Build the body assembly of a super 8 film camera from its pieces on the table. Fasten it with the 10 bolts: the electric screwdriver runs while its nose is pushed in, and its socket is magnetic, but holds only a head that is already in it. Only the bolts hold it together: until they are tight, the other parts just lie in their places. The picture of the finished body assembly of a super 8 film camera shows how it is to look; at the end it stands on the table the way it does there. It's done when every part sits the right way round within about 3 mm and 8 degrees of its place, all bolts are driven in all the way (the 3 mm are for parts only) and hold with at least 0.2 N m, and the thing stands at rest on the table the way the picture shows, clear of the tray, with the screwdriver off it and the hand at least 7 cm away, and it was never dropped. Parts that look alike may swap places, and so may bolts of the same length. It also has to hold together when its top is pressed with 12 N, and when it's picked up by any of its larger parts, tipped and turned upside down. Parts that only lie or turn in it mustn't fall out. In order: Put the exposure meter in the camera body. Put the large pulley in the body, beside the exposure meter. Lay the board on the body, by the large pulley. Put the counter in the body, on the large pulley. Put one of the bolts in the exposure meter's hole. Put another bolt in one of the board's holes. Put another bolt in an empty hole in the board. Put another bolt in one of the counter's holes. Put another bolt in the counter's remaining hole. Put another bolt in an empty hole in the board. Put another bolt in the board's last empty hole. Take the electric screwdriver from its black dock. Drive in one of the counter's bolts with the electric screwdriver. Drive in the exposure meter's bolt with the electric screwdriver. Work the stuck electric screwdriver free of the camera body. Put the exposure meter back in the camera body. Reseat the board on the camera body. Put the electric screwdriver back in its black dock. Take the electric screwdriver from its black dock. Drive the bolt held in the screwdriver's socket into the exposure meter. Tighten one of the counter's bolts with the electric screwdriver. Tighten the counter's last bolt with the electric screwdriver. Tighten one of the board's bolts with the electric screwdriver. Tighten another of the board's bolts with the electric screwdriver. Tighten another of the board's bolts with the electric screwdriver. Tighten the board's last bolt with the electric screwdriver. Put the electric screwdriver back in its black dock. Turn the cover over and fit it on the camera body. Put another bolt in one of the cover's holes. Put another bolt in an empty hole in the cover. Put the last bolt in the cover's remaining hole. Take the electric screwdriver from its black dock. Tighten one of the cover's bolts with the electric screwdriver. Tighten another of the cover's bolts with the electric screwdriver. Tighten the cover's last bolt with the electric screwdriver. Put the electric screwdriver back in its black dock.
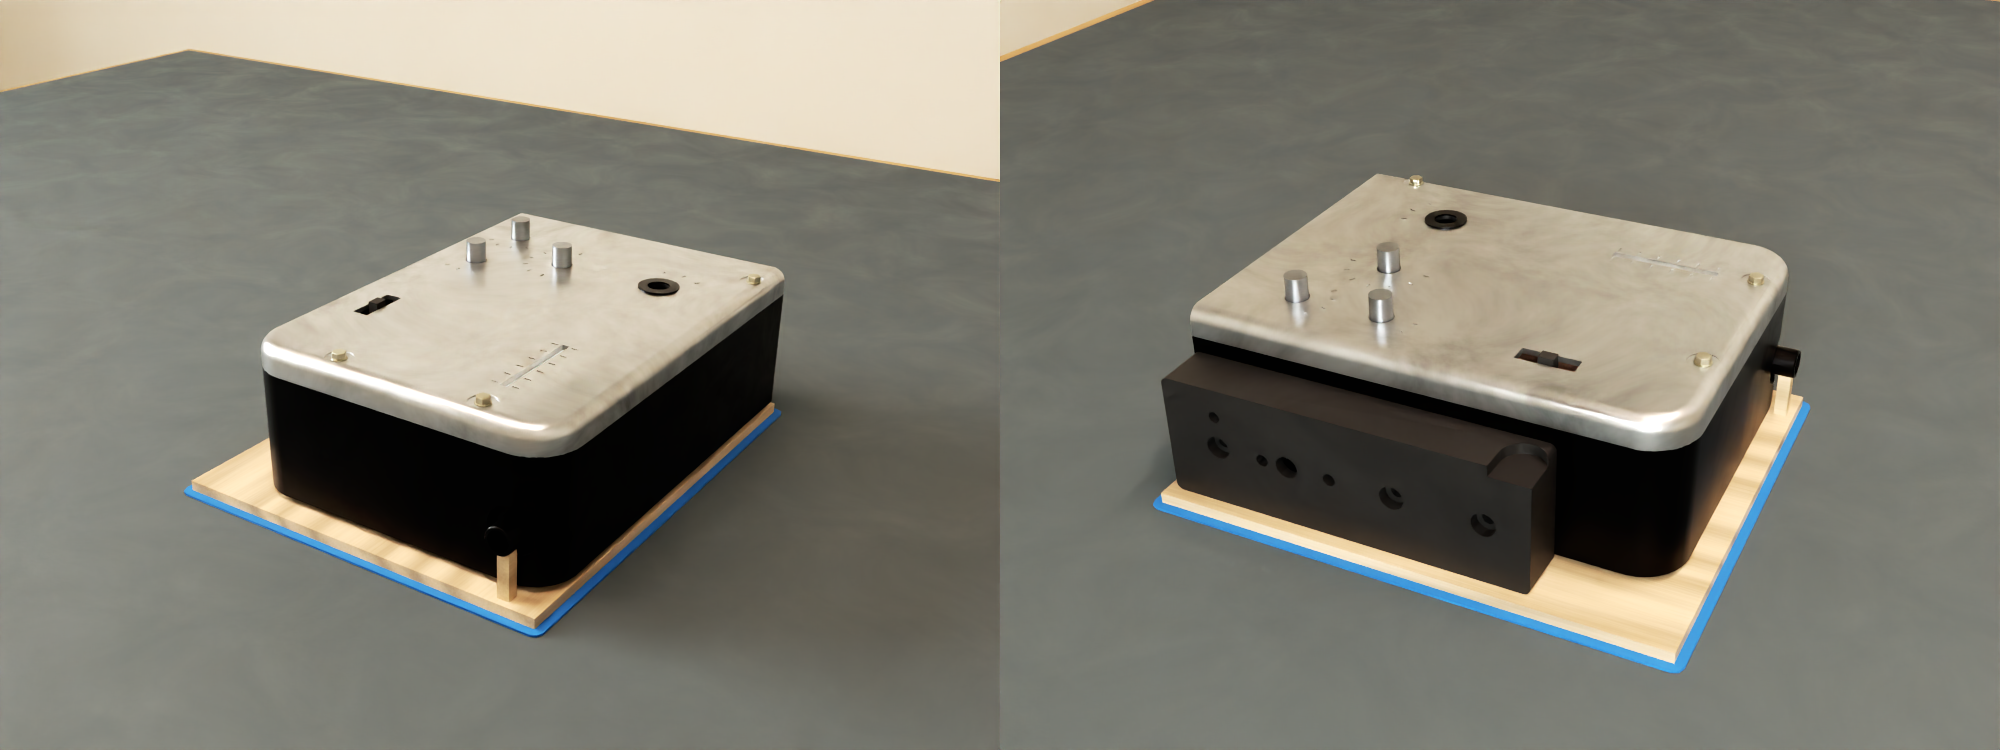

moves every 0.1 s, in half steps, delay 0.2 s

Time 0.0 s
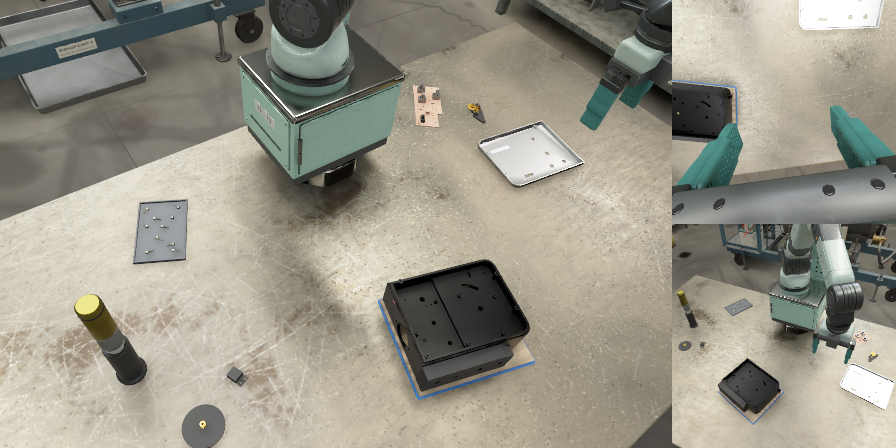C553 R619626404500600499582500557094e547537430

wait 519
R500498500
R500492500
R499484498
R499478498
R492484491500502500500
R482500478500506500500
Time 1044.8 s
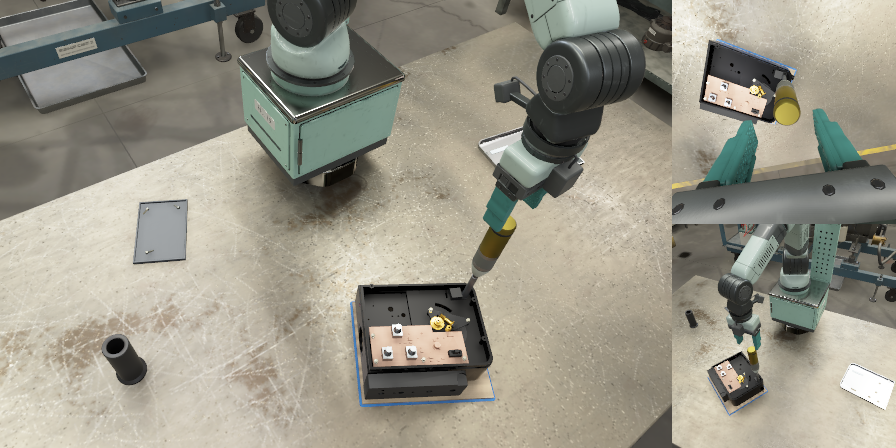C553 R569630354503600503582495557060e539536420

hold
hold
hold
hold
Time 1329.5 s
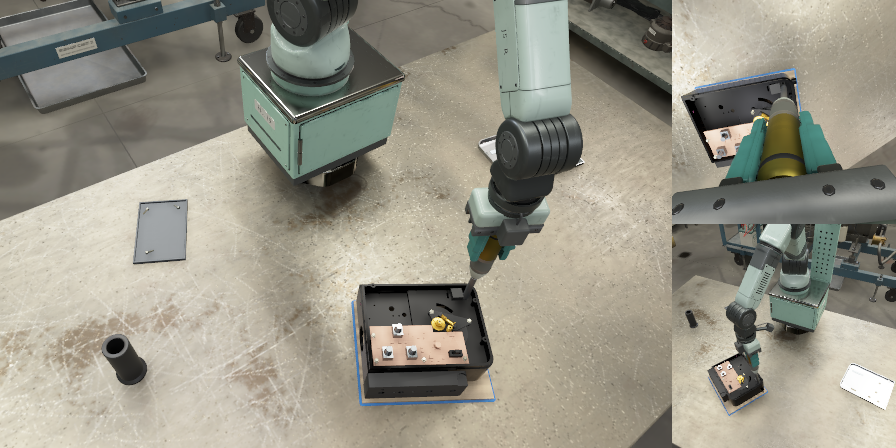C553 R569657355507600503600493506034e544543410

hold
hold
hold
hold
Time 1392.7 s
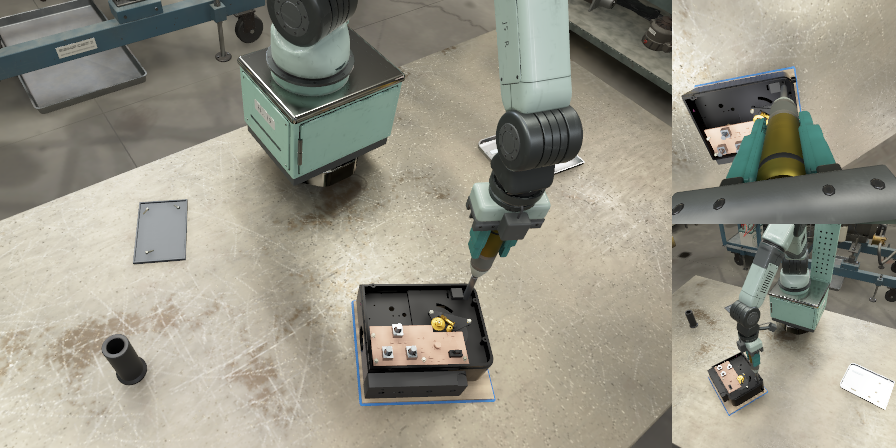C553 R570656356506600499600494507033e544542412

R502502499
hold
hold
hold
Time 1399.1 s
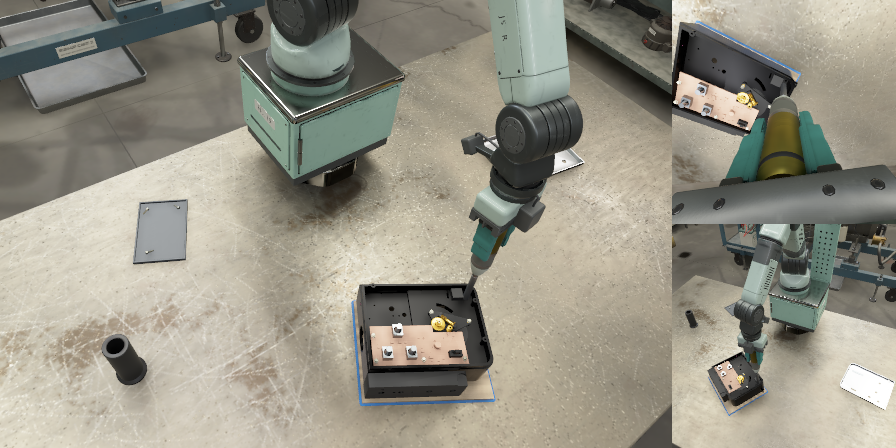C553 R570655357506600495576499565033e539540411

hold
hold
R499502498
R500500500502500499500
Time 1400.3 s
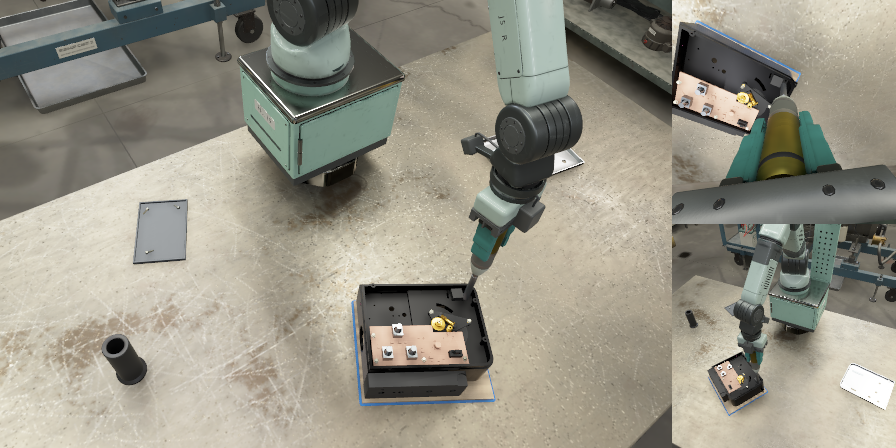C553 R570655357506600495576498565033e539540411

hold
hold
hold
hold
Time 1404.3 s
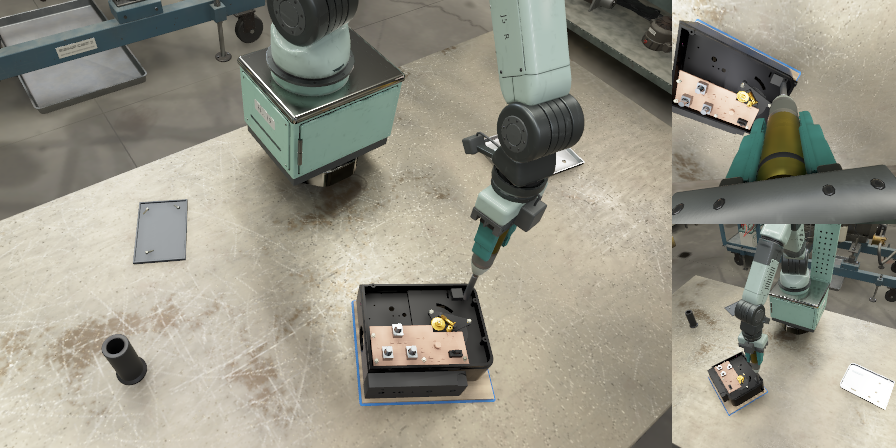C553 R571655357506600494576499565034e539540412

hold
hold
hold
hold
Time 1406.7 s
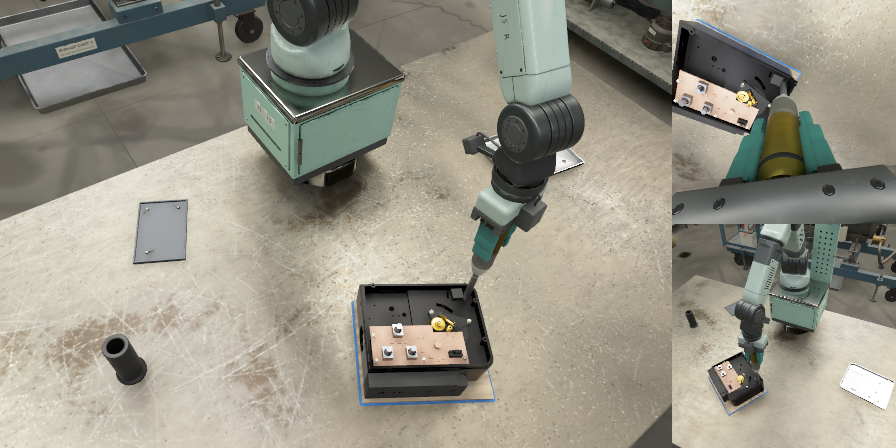C553 R571655357506600494576499565033e540540412

hold
R500500500
R500498500
hold
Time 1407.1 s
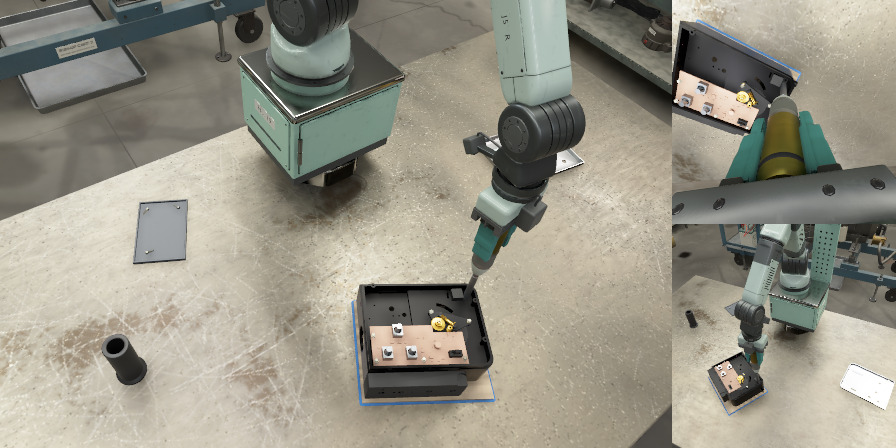C553 R571655357506600494576499565034e540540412

hold
R500498500500500500500
hold
R500498500
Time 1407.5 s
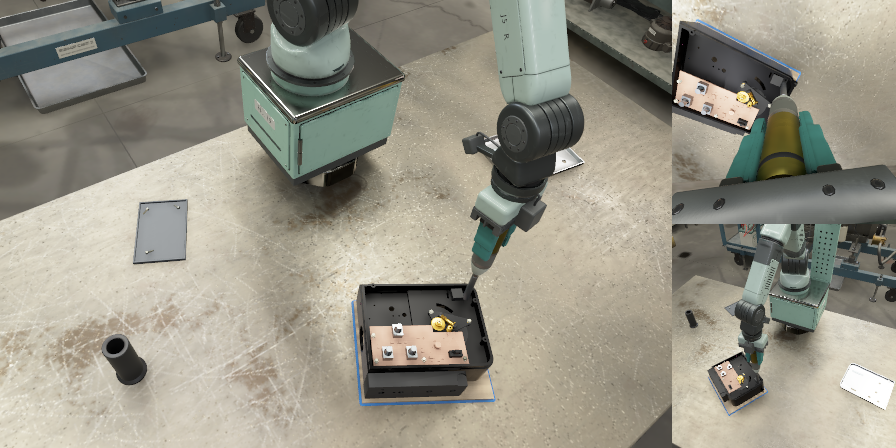C553 R571655357506600494576499565033e540540412

hold
hold
hold
hold
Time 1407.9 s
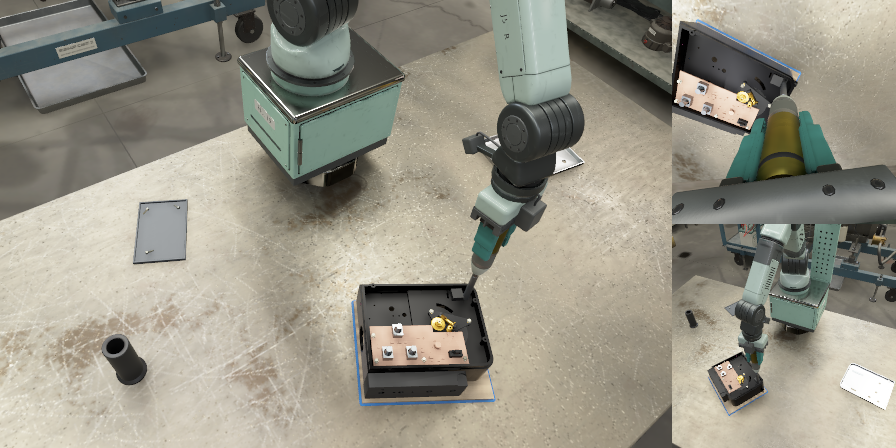C553 R571655357506600494576500565033e540540412

hold
hold
hold
hold
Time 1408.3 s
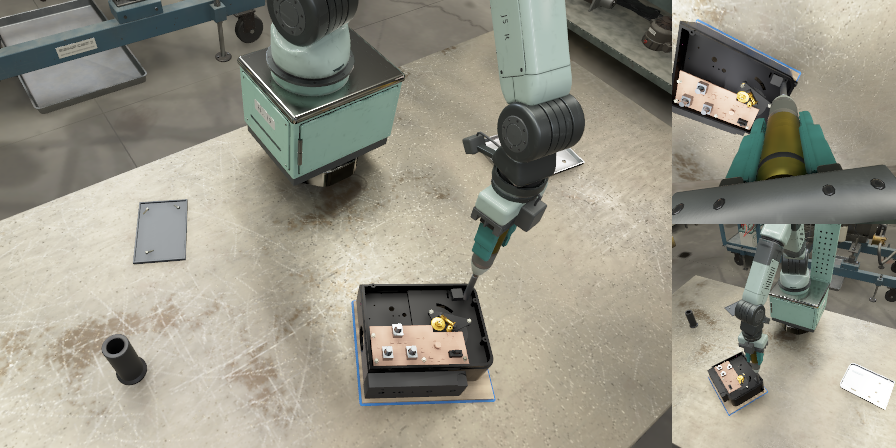C553 R571655357506600494576500565033e540540412

hold
hold
hold
hold
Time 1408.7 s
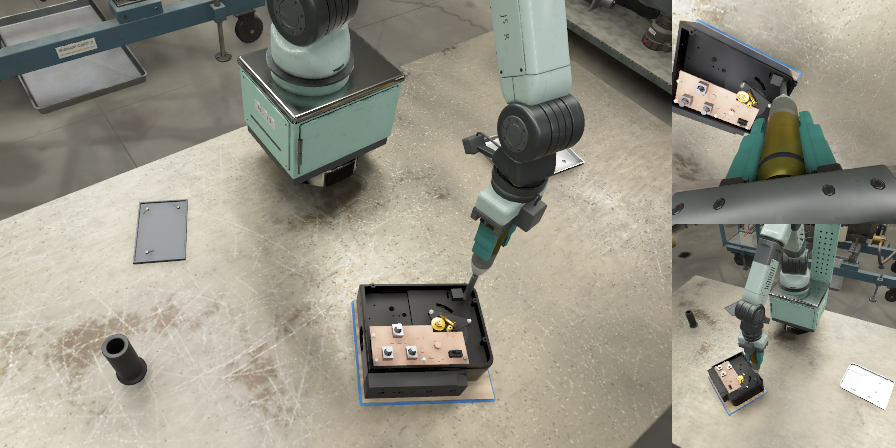C553 R571655357506600494576499565034e539540412

R500500500
R500498500
hold
hold
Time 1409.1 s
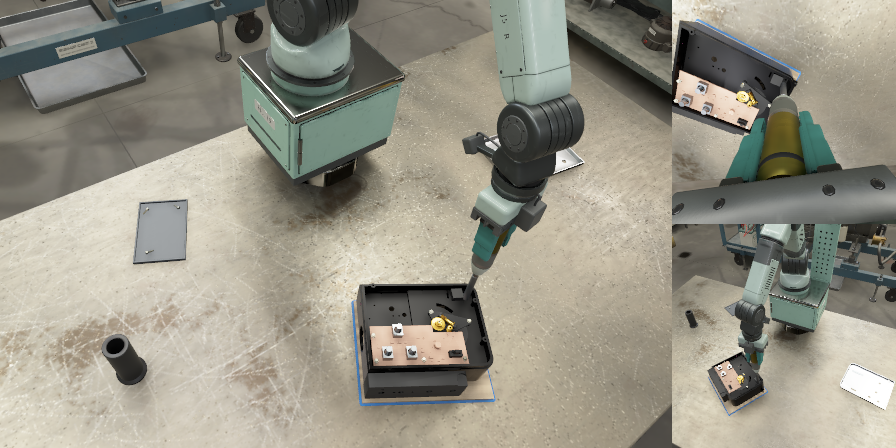C553 R571655357506600494576500565033e540540412

hold
hold
hold
hold
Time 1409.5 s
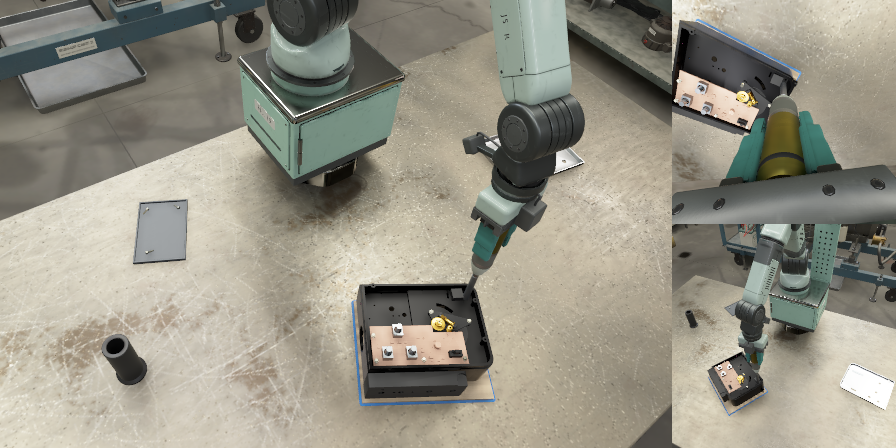C553 R571655357506600494576500565033e540540412

hold
hold
hold
hold
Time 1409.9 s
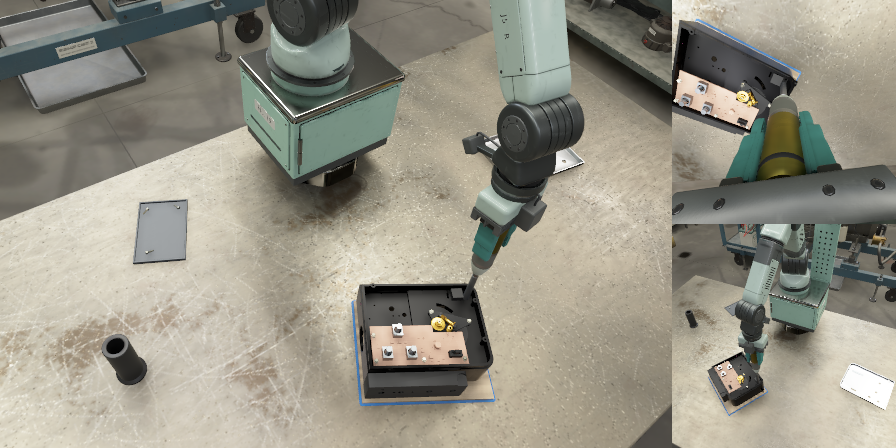C553 R571655357506600494576500565033e539540412

hold
hold
hold
hold
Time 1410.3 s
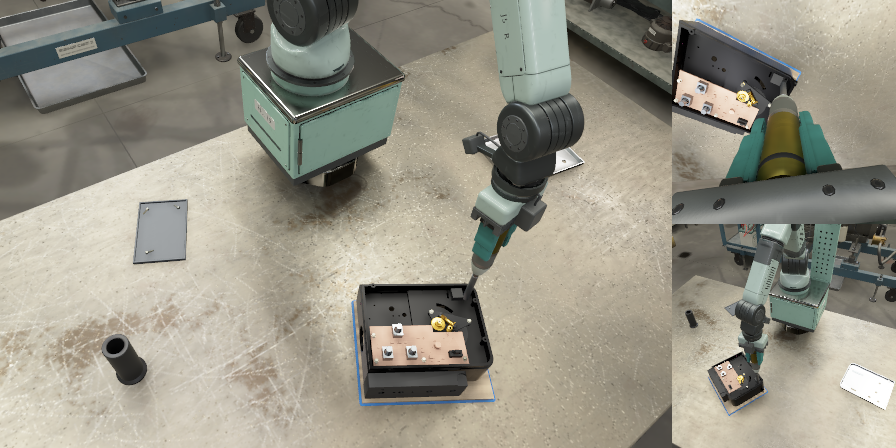C553 R571655357506600494576500565033e540540412

hold
hold
hold
hold
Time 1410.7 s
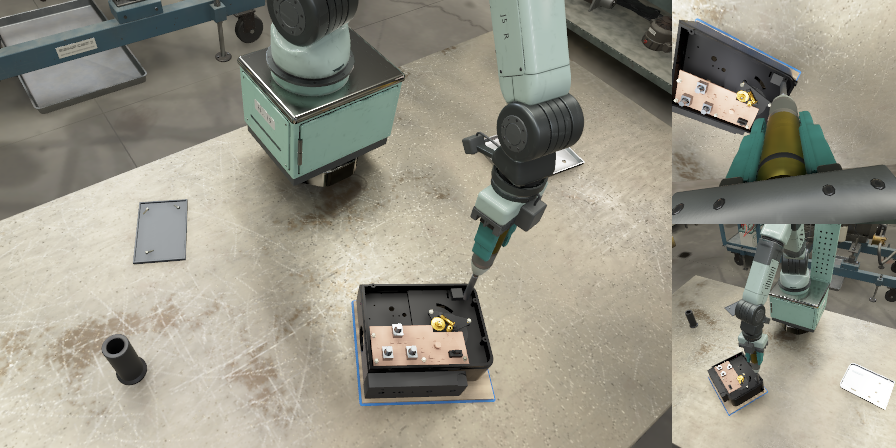C553 R571655357506600494576500565033e540540412

hold
hold
R500498500503500501500
hold
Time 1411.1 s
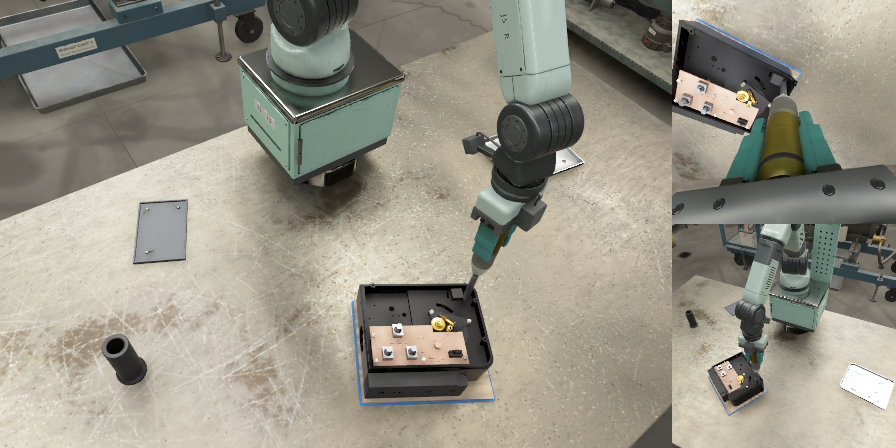C553 R571655357506600493576500565033e539540412

hold
hold
hold
hold
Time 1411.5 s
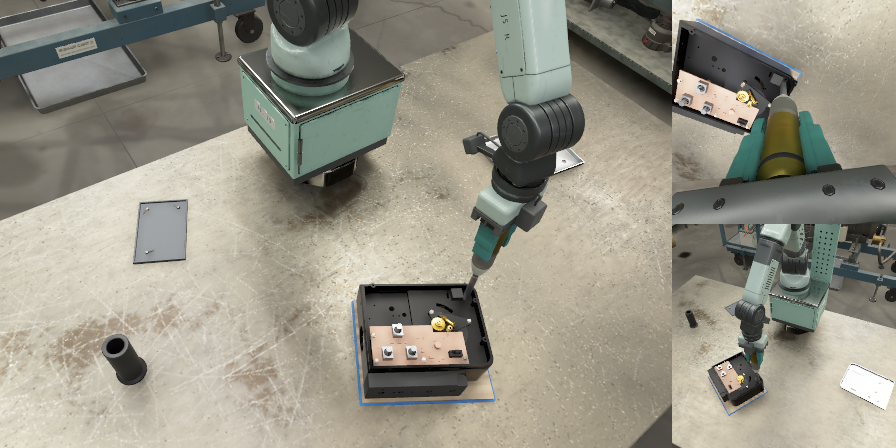C553 R571655357506600494576500565033e540540412

hold
hold
hold
hold
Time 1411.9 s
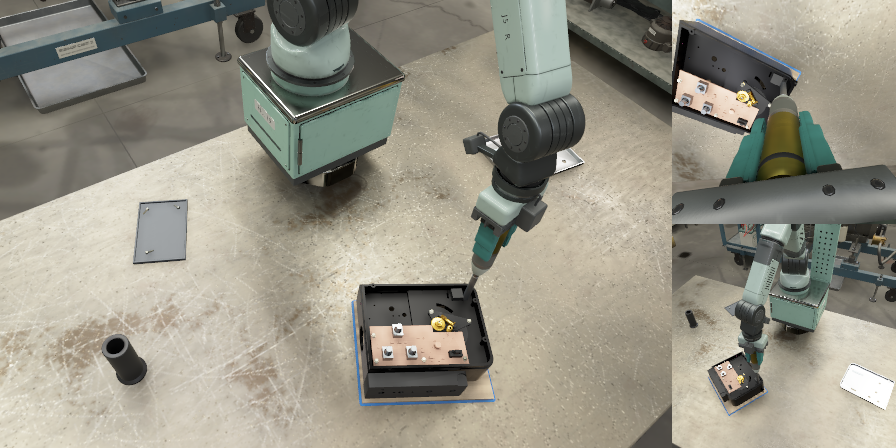C553 R571655357506600494576500565033e540540412

hold
hold
hold
hold
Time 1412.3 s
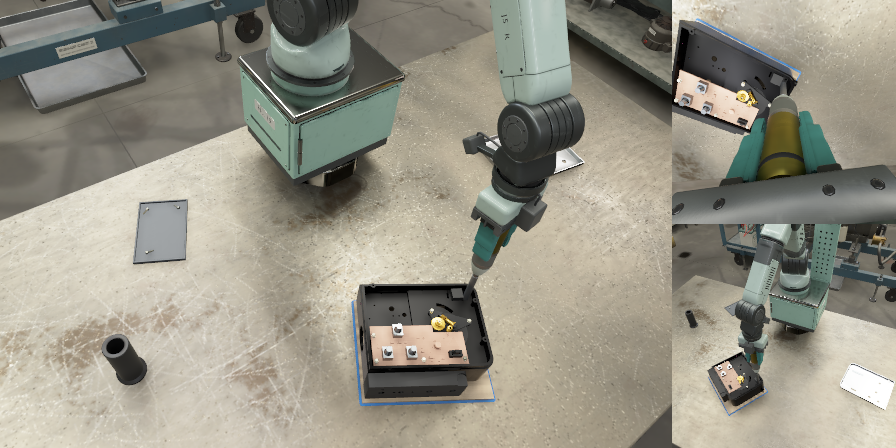C553 R571655357506600494576500565033e540540412

hold
hold
hold
hold
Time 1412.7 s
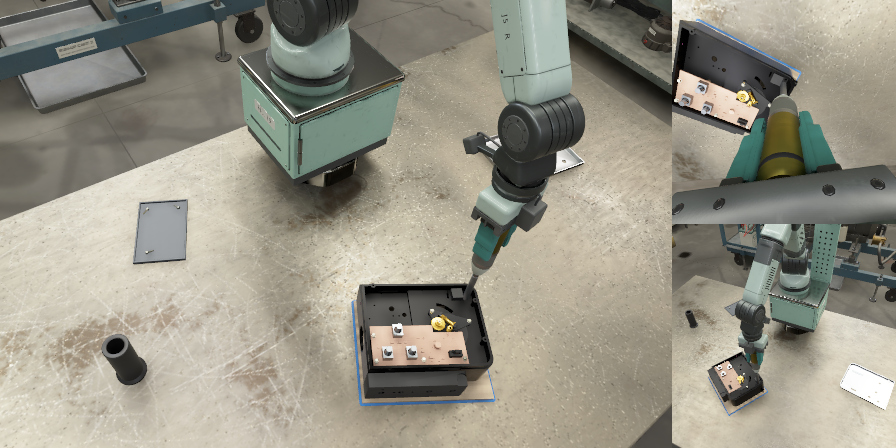C553 R571655357505600494576500565033e540540412

hold
hold
hold
hold
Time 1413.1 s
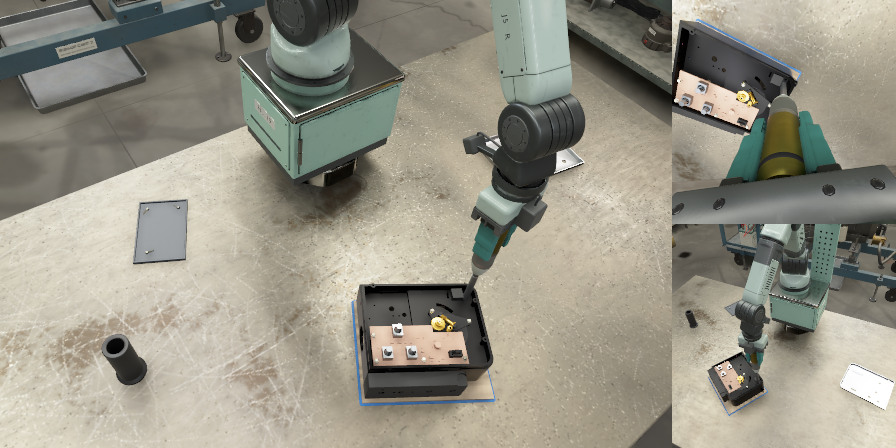C553 R571655357506600494576500565033e540540412

hold
hold
hold
hold
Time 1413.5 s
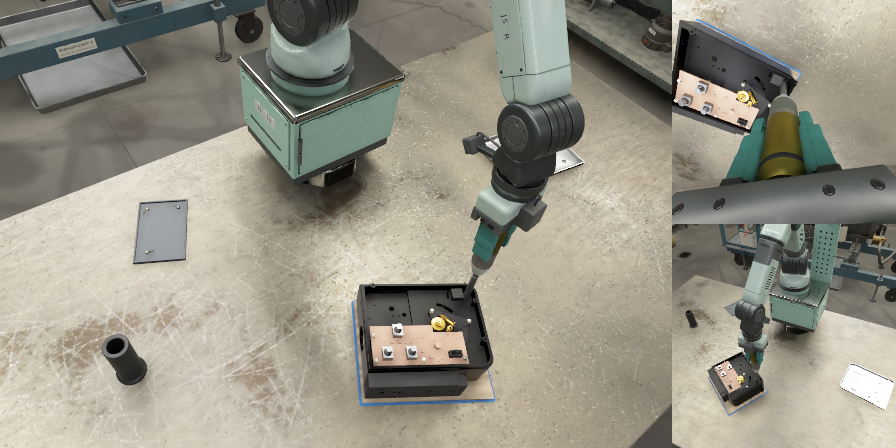C553 R571655357506600494576500565033e540540412

hold
hold
hold
hold
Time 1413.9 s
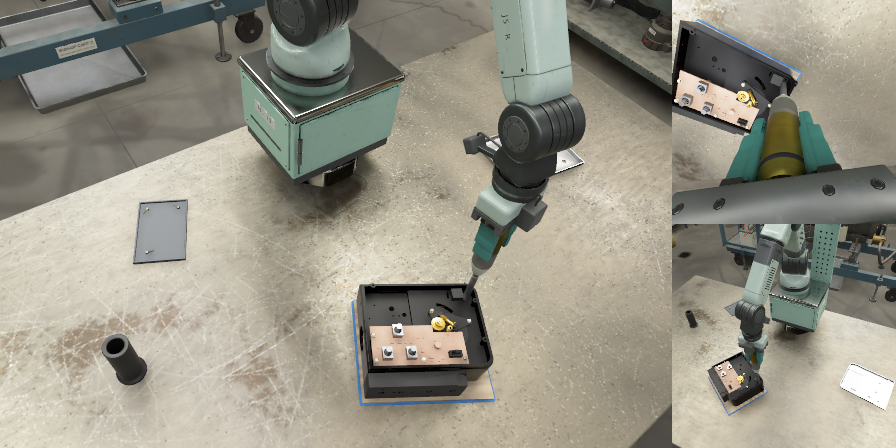C553 R571655357506600494576500565033e540540412

hold
hold
hold
R500502500501500497500
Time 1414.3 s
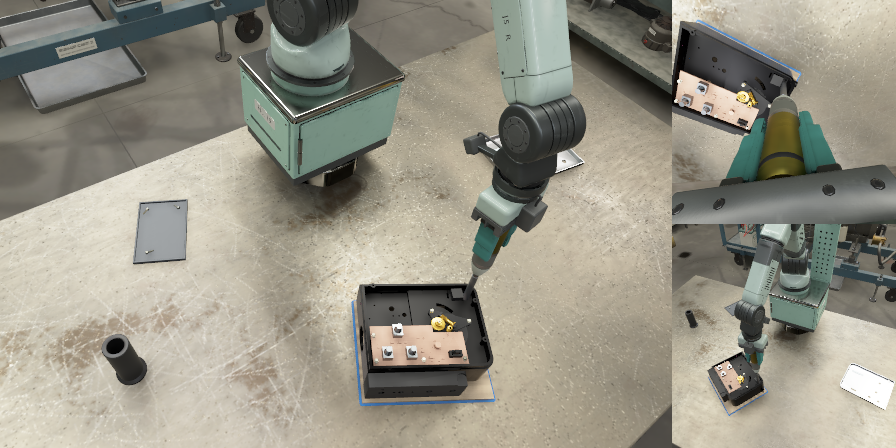C553 R571655357505600495576500565033e540540411

R502504499502500496500
R502506499
R503508501501500494500
R503508501
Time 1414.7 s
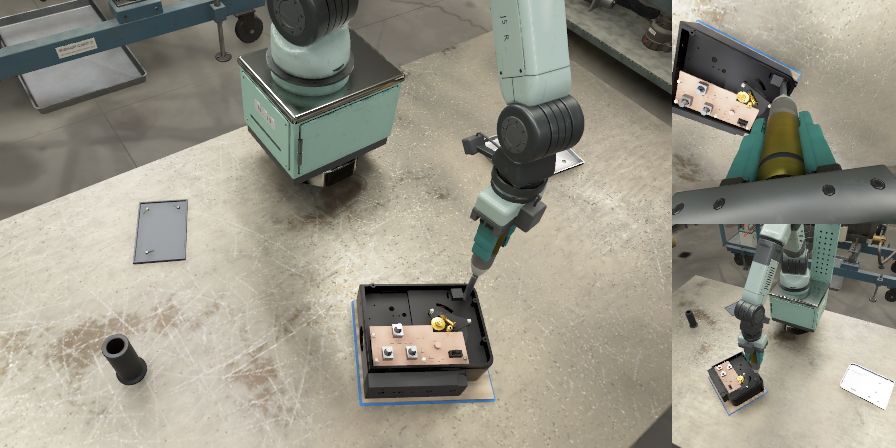C553 R571655357506600495576499565033e539540411

hold
hold
hold
hold
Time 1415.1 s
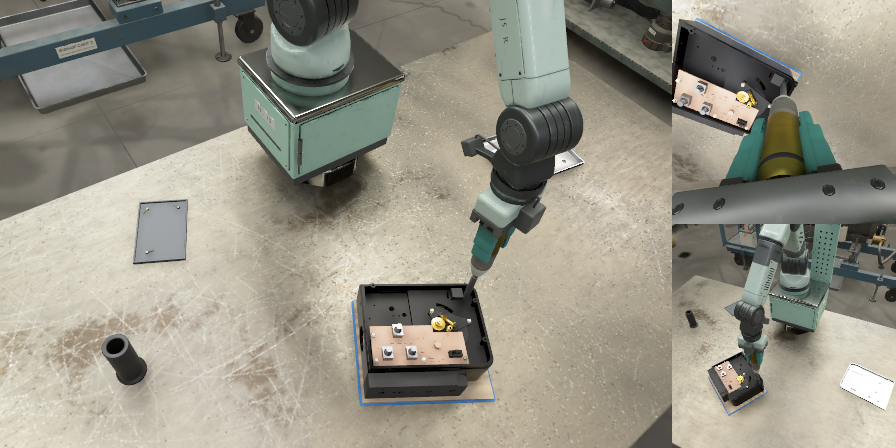C553 R571656357506600495576499565033e539540411

hold
hold
hold
hold
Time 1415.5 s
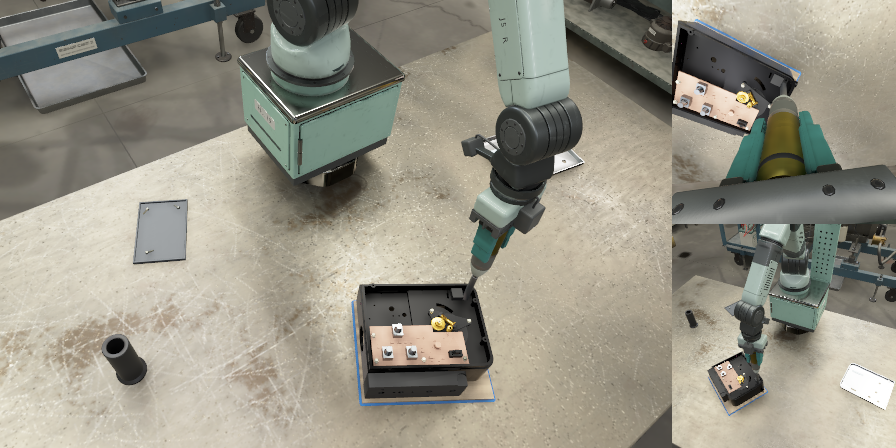C553 R571656357506600494576499565033e539540411

hold
hold
hold
hold
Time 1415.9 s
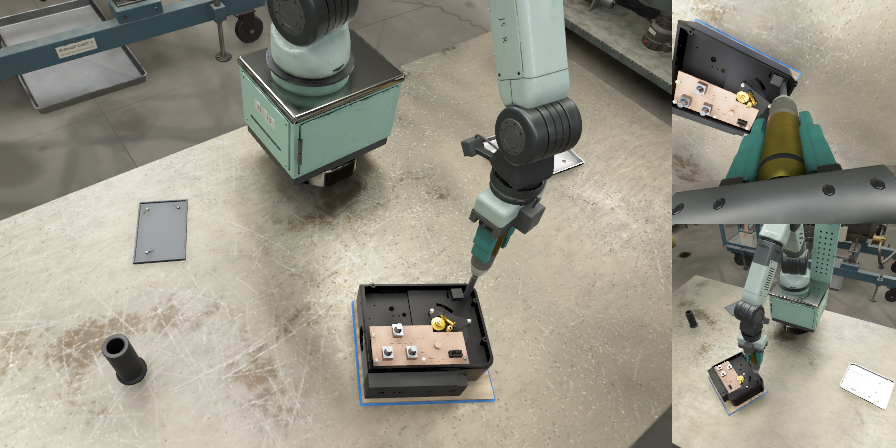C553 R571656357506600494576499565033e539540411

hold
R501506502
R501508502504500495500
R503508501
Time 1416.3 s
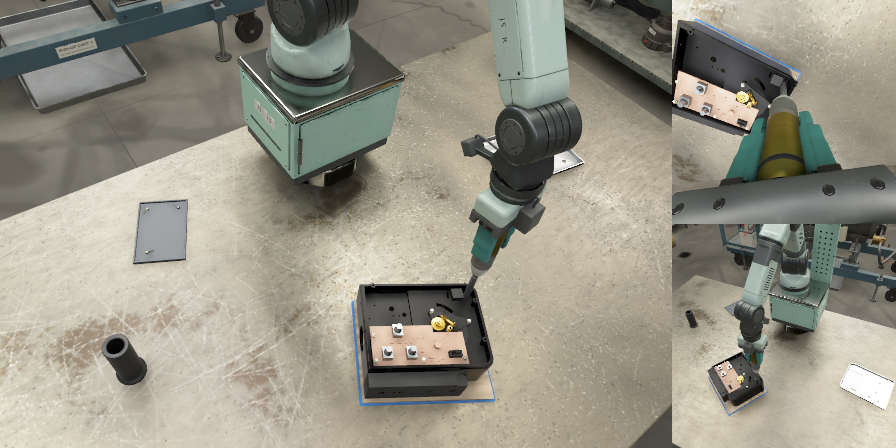C553 R571656357506600494576499565033e539540411

R503510501502500496500
R502508503
hold
hold
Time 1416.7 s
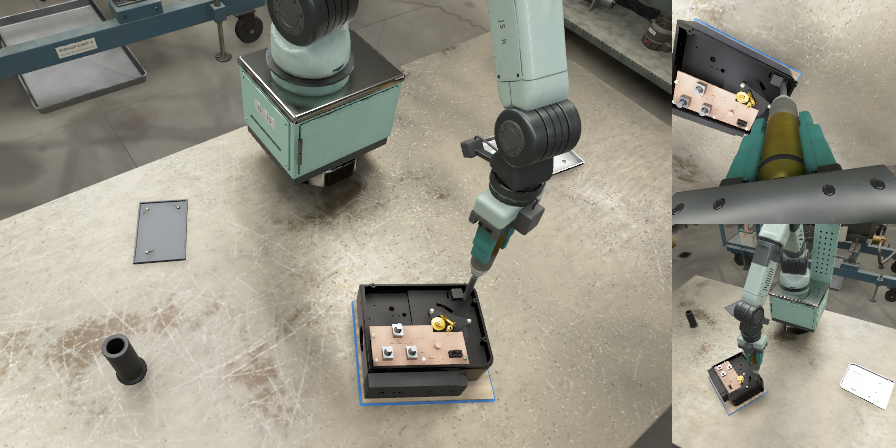C553 R571657356506600495576499565033e540540410

hold
hold
hold
hold
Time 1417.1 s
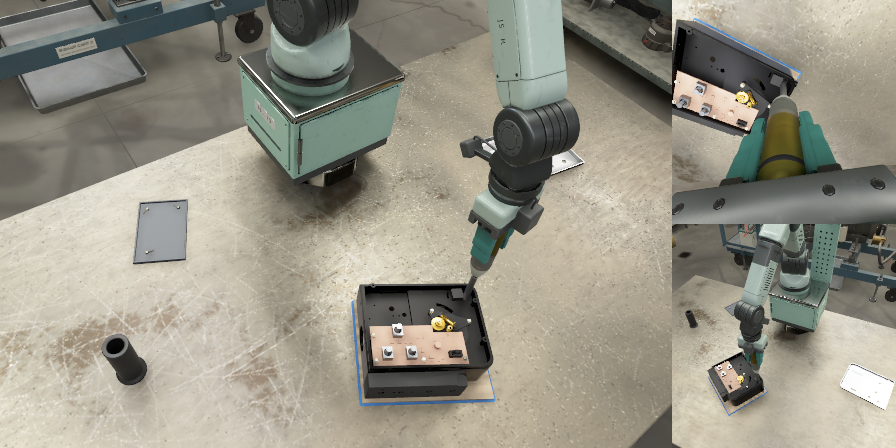C553 R571657357507600494576499565033e539540410

hold
hold
R501510502
R501506502
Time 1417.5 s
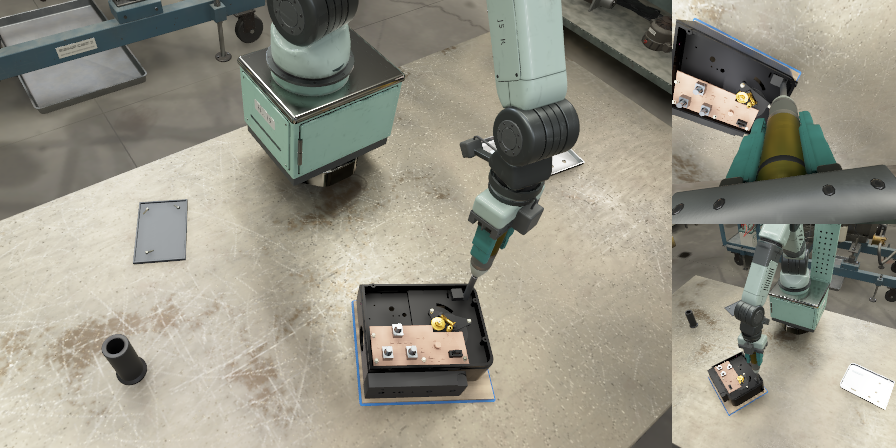C553 R571657357507600494576499564033e539540411

hold
hold
hold
R503506501505500497500
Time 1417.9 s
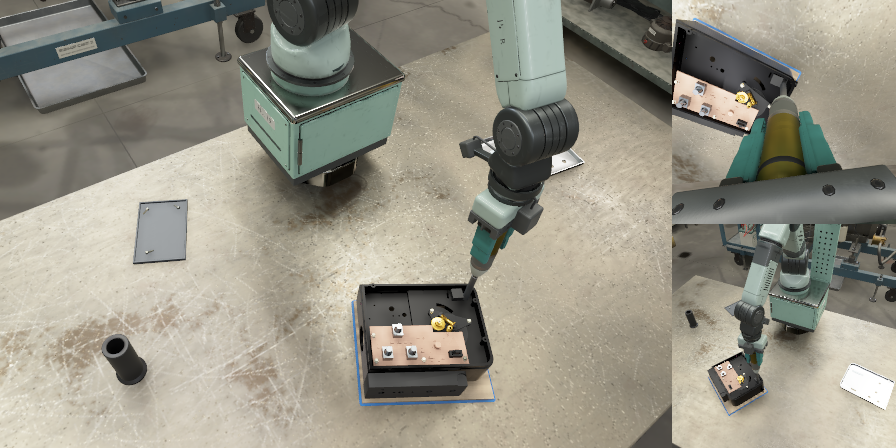C553 R570657357507600494576499565033e539540411

R501508502506500494500
R501510502507500493500
R501514502506500491500
R502510503
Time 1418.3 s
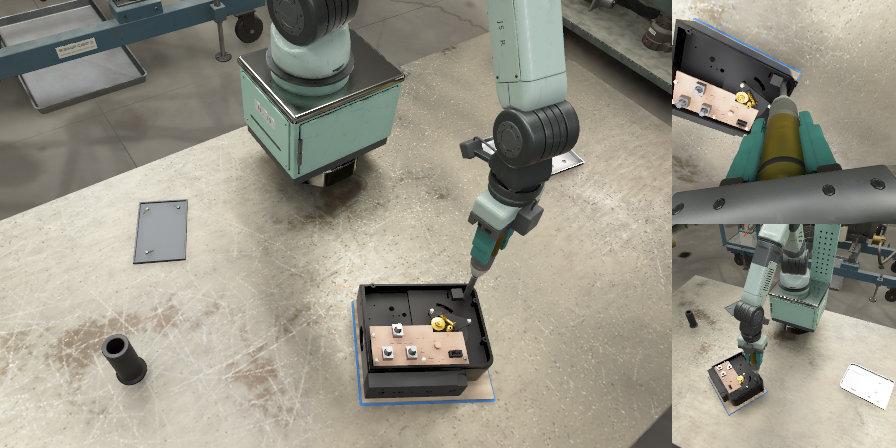C553 R570657357507600494576498565033e539540410

hold
hold
hold
hold
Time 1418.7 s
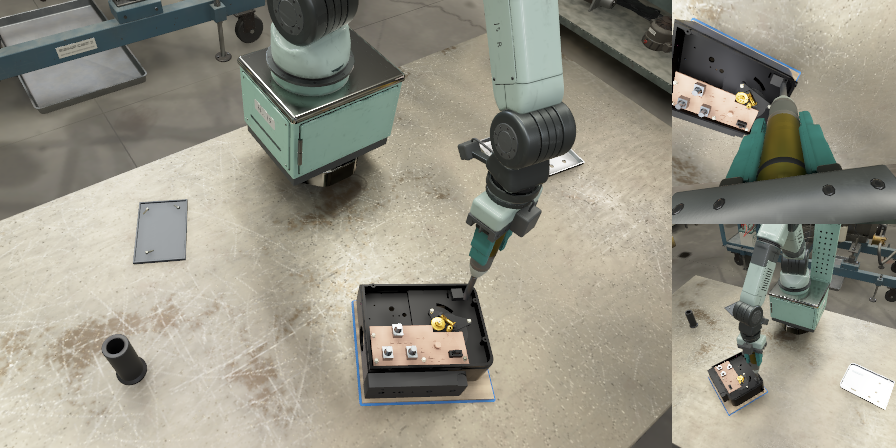C553 R570657356508600495577497564033e539540410

hold
hold
hold
hold
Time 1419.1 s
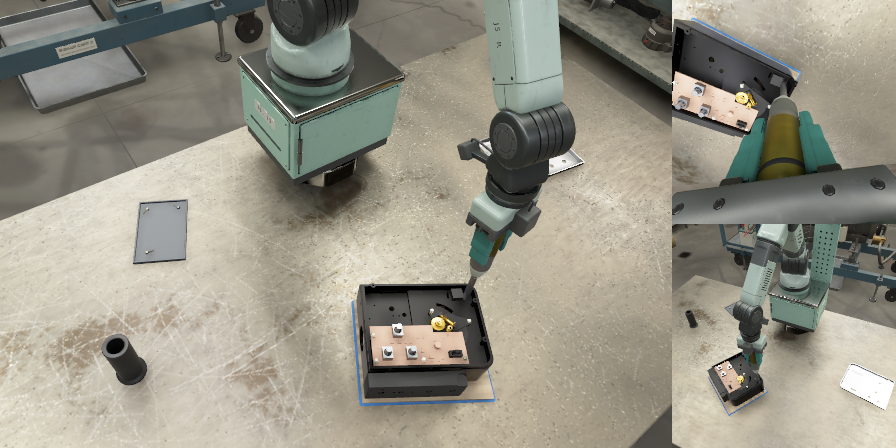C553 R570657356508600495577497564033e539540409

hold
hold
R504510502507498493500
hold
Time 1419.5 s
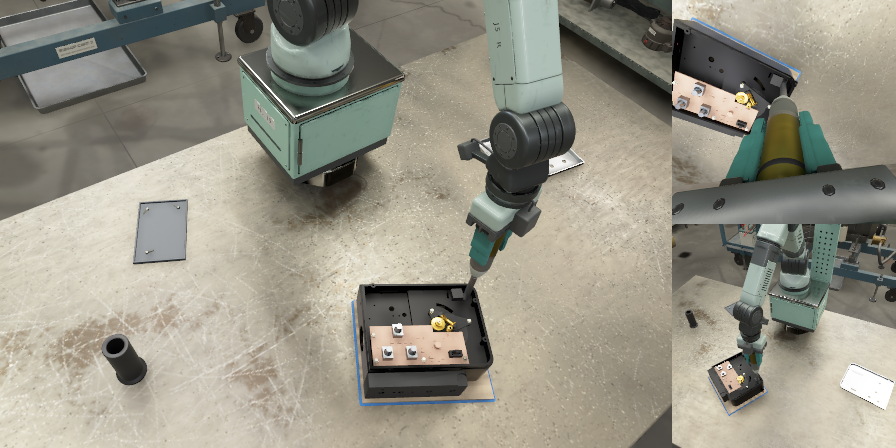C553 R570657356508600495577497564033e539540410

R503508505
hold
hold
R502510503509500492500
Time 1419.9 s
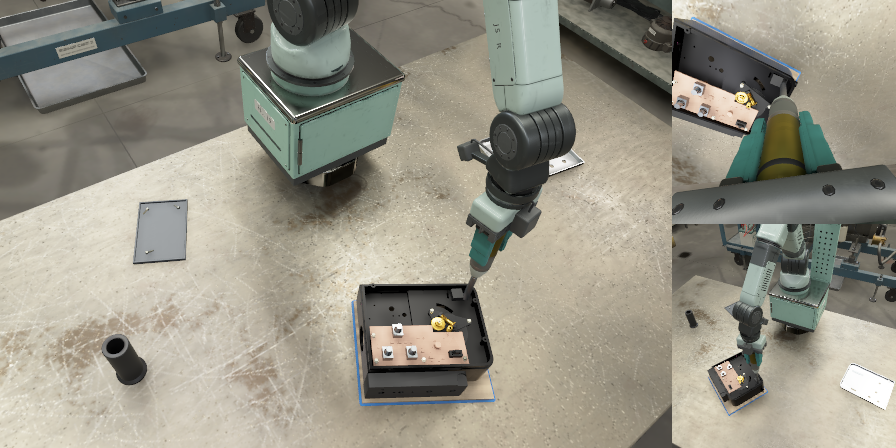C553 R570657356508600495576497565033e539540409

R502512503
R502514503509500492500
hold
hold
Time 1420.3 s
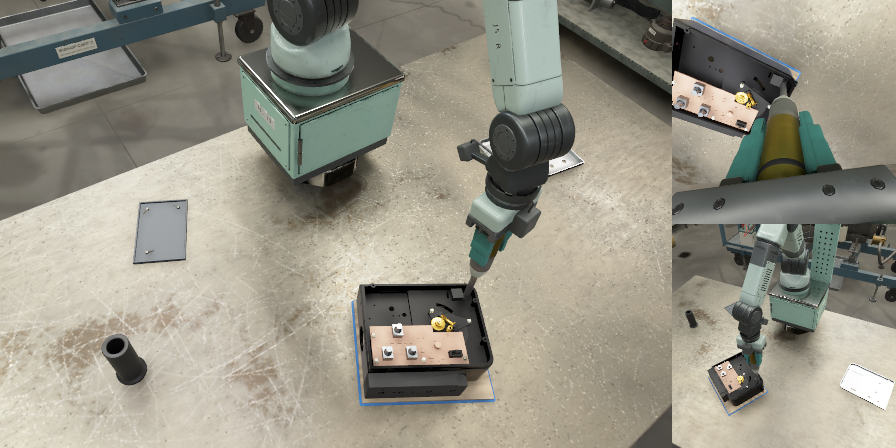C553 R570657356508600495576497565033e538540409

hold
hold
hold
hold
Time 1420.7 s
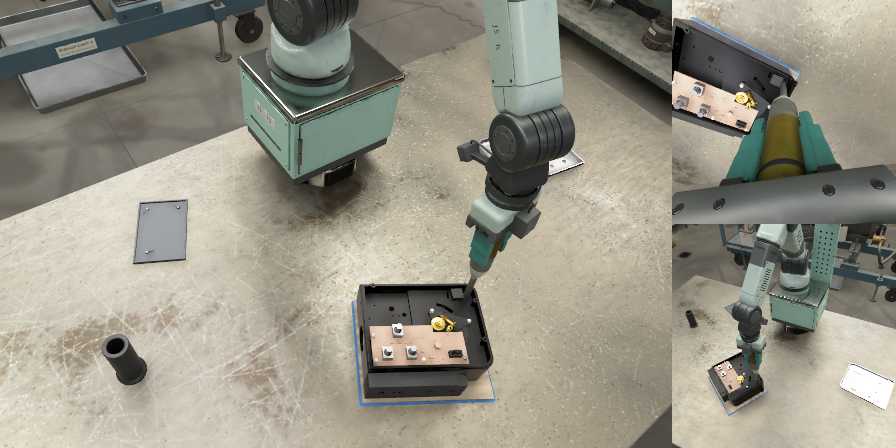C553 R570657356509600495576496565033e538541409

hold
hold
hold
hold
